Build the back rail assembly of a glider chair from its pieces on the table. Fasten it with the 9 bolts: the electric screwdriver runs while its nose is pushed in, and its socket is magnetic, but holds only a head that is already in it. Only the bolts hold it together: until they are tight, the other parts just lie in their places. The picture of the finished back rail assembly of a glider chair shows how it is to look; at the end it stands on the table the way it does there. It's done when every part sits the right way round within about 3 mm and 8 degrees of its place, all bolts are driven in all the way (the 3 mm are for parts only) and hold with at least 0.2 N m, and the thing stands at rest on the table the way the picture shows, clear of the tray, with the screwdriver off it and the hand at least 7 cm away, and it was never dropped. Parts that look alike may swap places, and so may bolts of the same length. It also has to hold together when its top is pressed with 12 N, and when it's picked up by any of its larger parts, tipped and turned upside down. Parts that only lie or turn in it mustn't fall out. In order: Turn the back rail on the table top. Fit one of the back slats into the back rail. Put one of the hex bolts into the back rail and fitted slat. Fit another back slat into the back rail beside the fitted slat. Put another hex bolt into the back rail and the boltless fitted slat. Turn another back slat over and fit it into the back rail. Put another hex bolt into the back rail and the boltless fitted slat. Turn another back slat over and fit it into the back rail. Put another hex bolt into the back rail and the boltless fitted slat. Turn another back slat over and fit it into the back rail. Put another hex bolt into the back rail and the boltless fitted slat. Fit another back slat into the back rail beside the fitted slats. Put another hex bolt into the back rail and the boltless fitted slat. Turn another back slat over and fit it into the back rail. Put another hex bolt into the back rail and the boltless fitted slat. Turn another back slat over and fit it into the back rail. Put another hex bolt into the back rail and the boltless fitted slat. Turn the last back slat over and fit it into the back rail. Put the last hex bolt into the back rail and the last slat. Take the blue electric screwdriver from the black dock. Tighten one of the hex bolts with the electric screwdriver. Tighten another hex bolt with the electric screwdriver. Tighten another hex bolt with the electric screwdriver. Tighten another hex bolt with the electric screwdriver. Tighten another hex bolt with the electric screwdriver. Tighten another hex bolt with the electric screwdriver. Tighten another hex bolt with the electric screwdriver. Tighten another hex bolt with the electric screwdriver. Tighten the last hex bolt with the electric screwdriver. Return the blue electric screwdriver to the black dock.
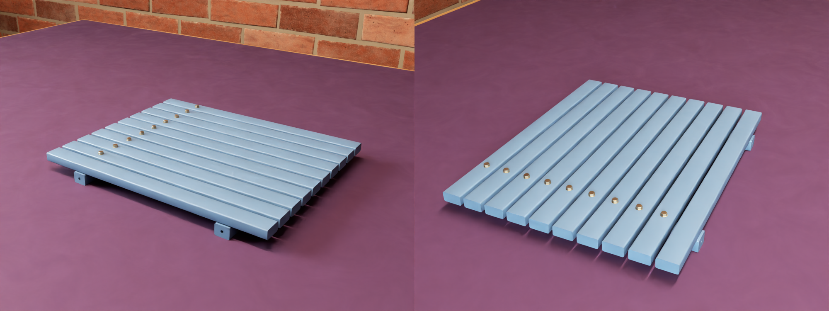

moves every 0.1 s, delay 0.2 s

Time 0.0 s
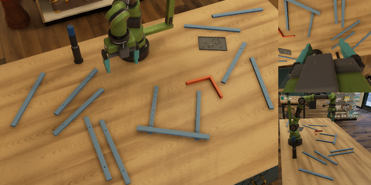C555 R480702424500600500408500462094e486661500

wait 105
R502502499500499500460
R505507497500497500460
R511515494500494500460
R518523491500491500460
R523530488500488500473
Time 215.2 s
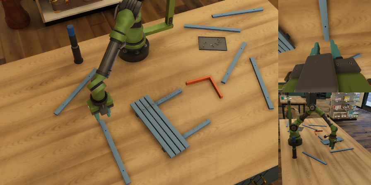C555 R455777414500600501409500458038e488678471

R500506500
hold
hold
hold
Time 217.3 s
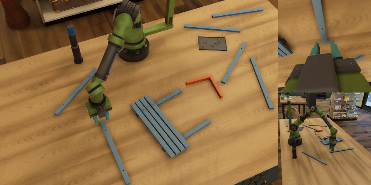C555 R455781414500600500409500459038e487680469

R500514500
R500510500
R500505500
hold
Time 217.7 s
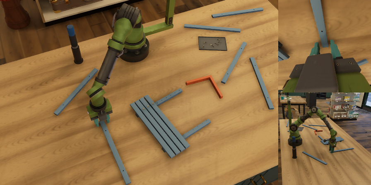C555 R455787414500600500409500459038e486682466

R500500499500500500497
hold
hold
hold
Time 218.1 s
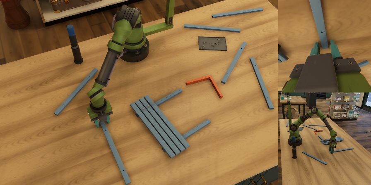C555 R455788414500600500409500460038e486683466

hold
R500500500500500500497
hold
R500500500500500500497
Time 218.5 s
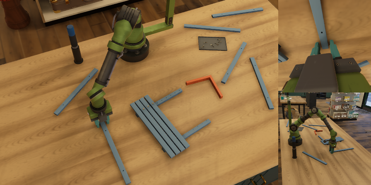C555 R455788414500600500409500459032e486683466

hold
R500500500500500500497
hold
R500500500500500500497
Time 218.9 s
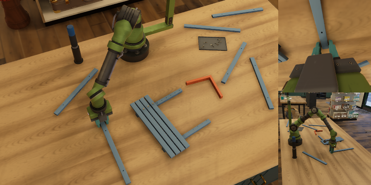C555 R455788414500600500409500460026e486683466

hold
R500500500500500500497
hold
R500500500500500500497
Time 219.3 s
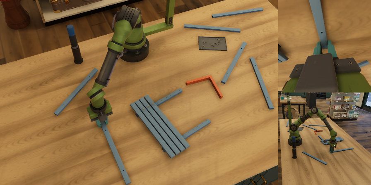C555 R455788414500600500409500460021e486683466

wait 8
R500499500
R500495500
R499488500501500500500
R497477499503499502500
R494467497506498503500
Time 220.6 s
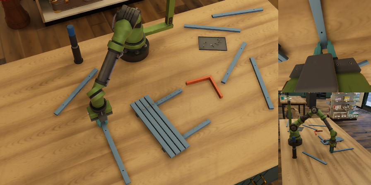C555 R455787414500600501409500460021e486682467

R492459495510497505500
R491454494513496506500
R490452494514494507500
R489452495515491508500
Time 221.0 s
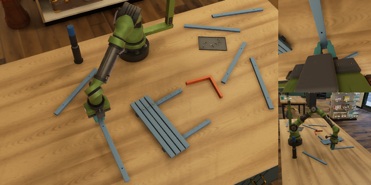C555 R452771412493599513410500456021e488682467

R488452495515488509500
R487453494515486510500
R487456494515484511500
R488458494514483512500
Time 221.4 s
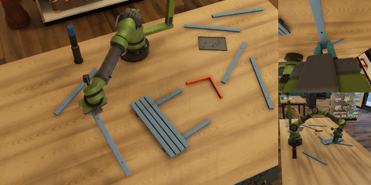C555 R447749410477592533418500442021e488687462

R489461493513481512500
R489465493511480513500
R488468494510480514500
R488470494509481514500
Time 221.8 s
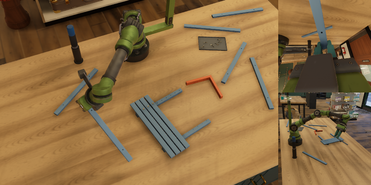C555 R442731407451577540437500422021e491692459

R488472494508481515500
R489474493506480516500
R489476493505480516500
R489480493504480516500e517480521
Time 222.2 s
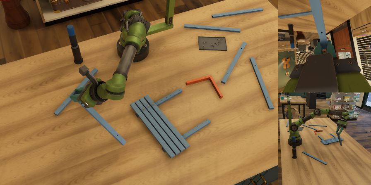C555 R436718404424558530463500407021e499686464

R489483493503480516500
R489485493501480516500
R489488492500481517500
R489492491499481518500
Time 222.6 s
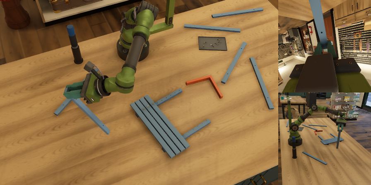C555 R431709401406535506493500400021e505678474

R488495491498482519500
R488499492496483519500
R487505492495485519500
R487511491494487520500
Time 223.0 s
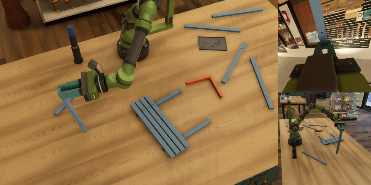C555 R426706398403506479521500402021e509675478

R490517493493490519500
R497521496493493517500
R510519503495496512500
R523517510497498506500
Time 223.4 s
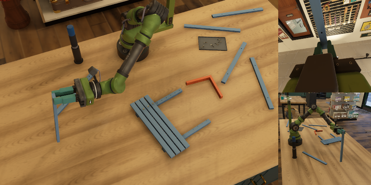C555 R421712395411475463538500408021e515689467

R532516514500500499500
R536517516503501494500
R536520516506500487500
R534522516508500481500
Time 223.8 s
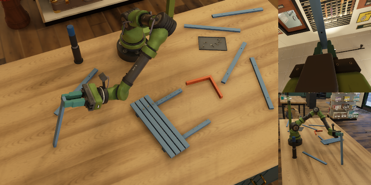C555 R432720399413469461541500409021e523690471

R533523515510501477500
R531524514511501476500
R529527514511500475500
R528529513511500475500
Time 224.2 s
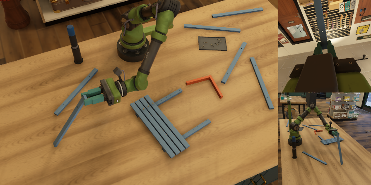C555 R447729406409500459541500409021e521676485

R527530512511500475500
R526530511511500475500
R525532511511500476500
R524533510511500476500
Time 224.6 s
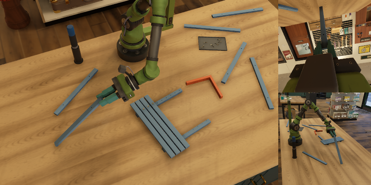C555 R460742412416539462541500409021e512668492

R521534509511500475500
R518534508511500475500
R516535507511500475500
R514536506511500475500
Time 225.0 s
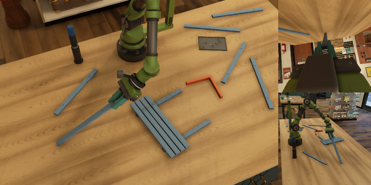C555 R470757416437572472541500409021e505666492

R511537505511500476500
R509537504511500476500
R506535504510500478500
R504531503508500481500
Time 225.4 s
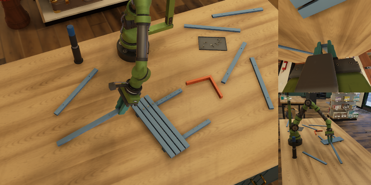C555 R476773418467593486541500409021e495668484

R503525503507501484500
R501519502506501488500
R500513501504500492500
R500508500502500495500
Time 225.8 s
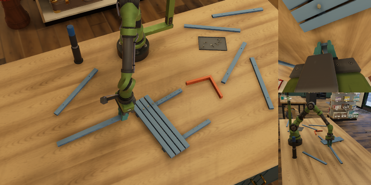C555 R478785419493600497541500409021e485674476

R500504500501500497500
hold
hold
hold
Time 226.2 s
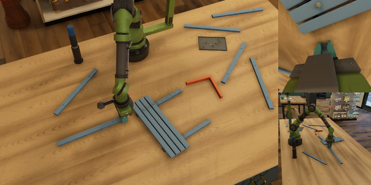C555 R478788419500600500541500409021e482675474

hold
R500500500500500500517
hold
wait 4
R500499500
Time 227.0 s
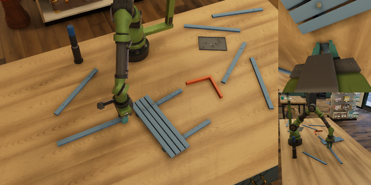C555 R478788419500600500541500409038e482675474

R500496500
R499493500500501500500
R499489500500505500500
R499486500500510500500
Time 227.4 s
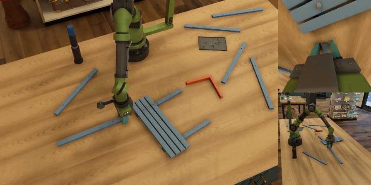C555 R478787419500600500541500409038e482675475

R499487499500517500500
R498490498500524500500
R497492498500530500500
R498495499500533500500
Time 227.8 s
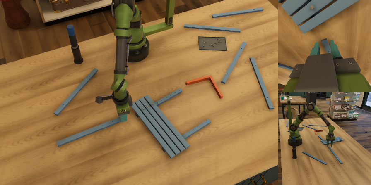C555 R477781419500600499516500401038e484672477

R498497499500533500500
R497497499500533500500
R497498499500533500500
R497498499500533500500
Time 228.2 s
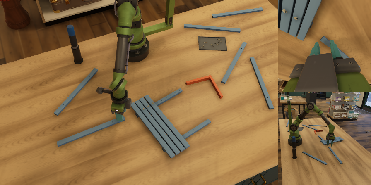C555 R476779419500600500466500406038e487672478

R497499499500534500500
R497499499500534499500
R497500499500533500500
R497500499500533500500
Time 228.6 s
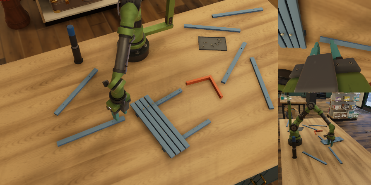C555 R474779418500600500423500436038e490673477

R497500499500533500500
R497500499500533500500
R497500499500533500500
R497500498500534500500
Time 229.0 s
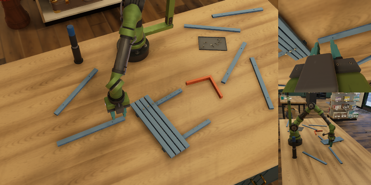C555 R473779418500600500402500482038e493674476

R497501498500534500500
R497501499500533500500e511505496
R497501499500533500500
R497501498500533500500
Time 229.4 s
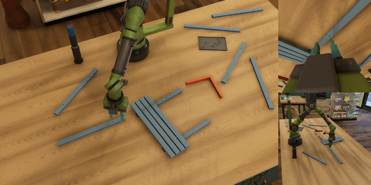C555 R472779417500600500406500533038e498675474

R497501498500533500500
R498501498500533500500
R497502499500530500500
R498502499500524500500
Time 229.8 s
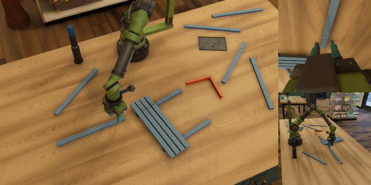C555 R470779416500600500435500576038e502678472

R499501499500517500500
R499500500500510500500
hold
R500500500500501500500
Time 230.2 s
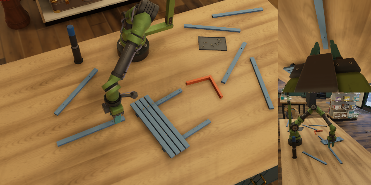C555 R470780416500600500458500591038e504680471

R500500500
hold
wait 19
R496501498
R490503496
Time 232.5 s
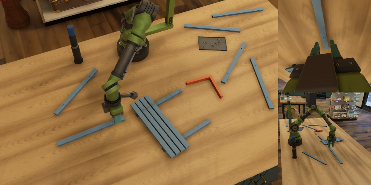C555 R470780416500600500459500591038e504680471

R483505493
R477507489
R477509489
R480510491
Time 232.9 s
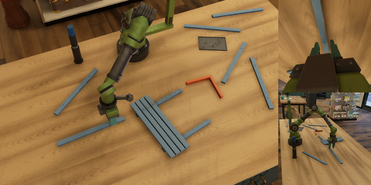C555 R462782413500600500459500591038e500683467

R487510494
R496509497
R500506499
hold
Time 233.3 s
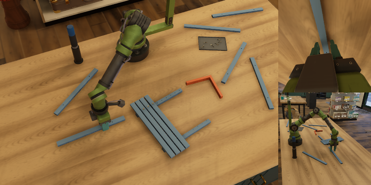C555 R457786410500600500459500591038e496687463

hold
R500500500500500500497
hold
hold
R500500500500500500497
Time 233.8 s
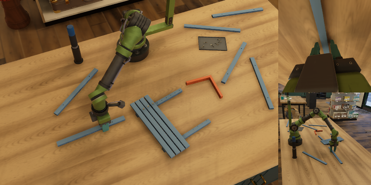C555 R457787410500600500459500591035e496688463

hold
R500500500500500500497
hold
R500500500500500500497
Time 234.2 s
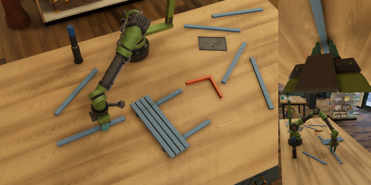C555 R457787410500600500459500591029e496688463

hold
R500500500500500500497
hold
R500500500500500500497
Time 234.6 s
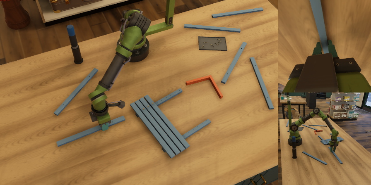C555 R457787410500600500459500591023e496688463

hold
R500500500500500500497
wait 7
R501497500
R501494500
R500487500
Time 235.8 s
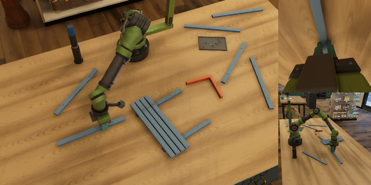C555 R457787410500600500459500591021e496687463

R500480500
R503476500500497500500
R508474502501493501500
R518476506502487502500
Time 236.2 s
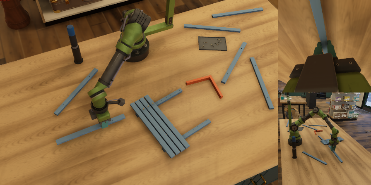C555 R457780410500600500458500591021e496684466

R528482509503479502500e516487516
R536487511504472503500
R542491513505468504500
R545494513505466505500
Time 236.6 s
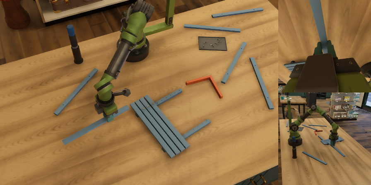C555 R467771413497600503436496577021e502677473

R545497513504465506500
R545499513503465506500
R545500513502466506500
R545502513501466506500
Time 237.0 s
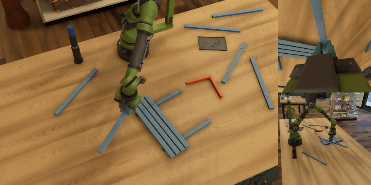C555 R487768419486599505407485533021e510672483

R545503513500466506500
R543505513499467506500
R541507514499469505500
R534509512499474504500
